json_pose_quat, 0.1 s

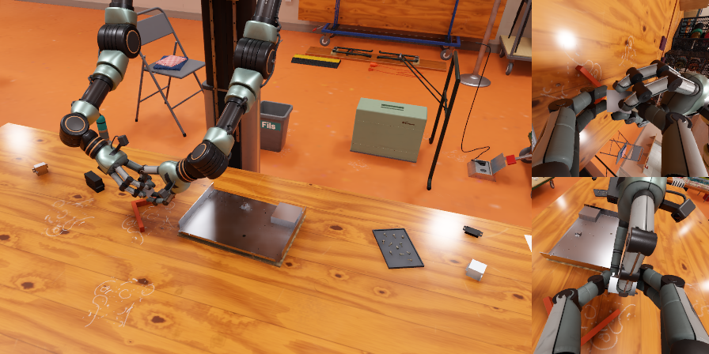R 499 3 153, 0 82 -57, 97 14 20, 20, tips 0 -20 146, 12 14 145, -12 22 147. L 503 6 147, -2 -82 -58, 4 -58 82, 29, tips 0 22 145, 12 -23 146, -12 -23 146. Base. Camera 1276 589 827, -78 -25 -57, -32 95 2
{"right": {"position": [0.499, 0.003, 0.153], "rotation": [0.286, -0.544, -0.699, -0.366], "gripper": 0.020, "thumb": [0.000, -0.020, 0.146], "index": [0.012, 0.014, 0.145], "middle": [-0.012, 0.022, 0.147]}, "left": {"position": [0.503, 0.006, 0.147], "rotation": [0.460, 0.888, 0.014, -0.016], "gripper": 0.029, "thumb": [0.000, 0.022, 0.145], "index": [0.012, -0.023, 0.146], "middle": [-0.012, -0.023, 0.146]}, "base": [0.000, 0.000, 0.000]}

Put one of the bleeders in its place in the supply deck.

{"right": {"position": [0.499, 0.002, 0.153], "gripper": 0.023, "thumb": [0.000, -0.022, 0.146], "index": [0.012, 0.016, 0.145], "middle": [-0.012, 0.024, 0.147]}, "left": {"gripper": 0.014, "thumb": [0.000, 0.008, 0.140], "index": [0.012, -0.011, 0.142], "middle": [-0.012, -0.010, 0.143]}}
